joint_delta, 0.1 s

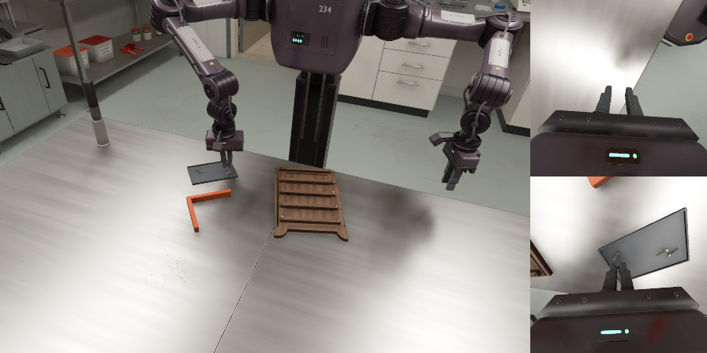R joints 92 35 -119 100 -66 5 -44, 414 -167 793, -16 -1 -99, 30 -95 -4, 6. L joints 85 98 -100 108 -75 -4 -153, 328 492 849, 1 0 -100, -95 -31 -1, 24. Torso joints 708. Base. Camera 1314 248 1490, -76 -24 -60, -33 94 4

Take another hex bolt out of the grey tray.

R501548517566557492431494
